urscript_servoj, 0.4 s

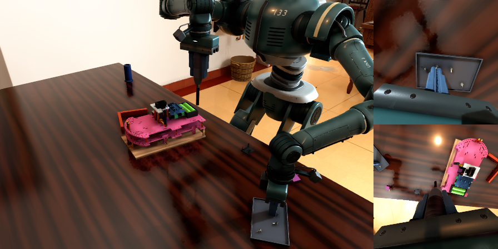R joints 99 9 -83 83 -82 100 55, 451 23 299, 0 0 -100, 34 -94 0, 31. L joints 53 56 -68 79 -108 78 141, 483 390 15, -1 0 -100, 86 51 0, 2. Torso joints 388. Base. Camera 1024 696 634, -53 -68 -51, -79 62 0
servoj([1.7278, 0.1550, -1.4437, 1.4434, -1.4380, 1.7385, 0.9598]) # right
rq_move(182) # right
servoj([0.9236, 0.9756, -1.1794, 1.3752, -1.8837, 1.3529, 2.4680]) # left
rq_move(251) # left
set_torso([0.388])
set_base([0.000, 0.000, 0.0000])

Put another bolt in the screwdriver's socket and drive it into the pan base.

servoj([1.6624, 0.0200, -1.4988, 1.3955, -1.4978, 1.6541, 1.0320]) # right
rq_move(254) # right
servoj([0.9228, 0.9751, -1.1798, 1.3745, -1.8828, 1.3527, 2.4677]) # left
rq_move(254) # left
